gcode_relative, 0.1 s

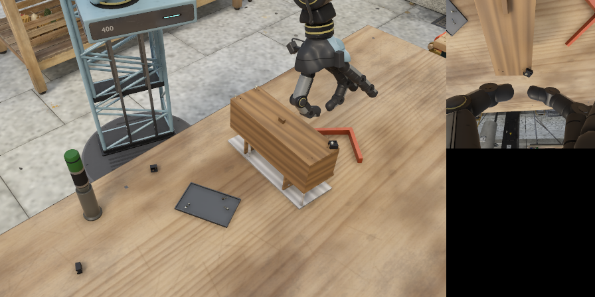R 779 318 1017, 30 4 -95, -14 99 0, 20, tips 0 -23 158, 30 124 157, 0 21 161, -30 125 157. Base. Camera 1377 -184 1638, -65 28 -71, 39 92 0

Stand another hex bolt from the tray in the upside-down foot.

G91 G1 X-1.2 Y-1.1 Z2.0 A0.0 B-0.2 C5.1 S20.0
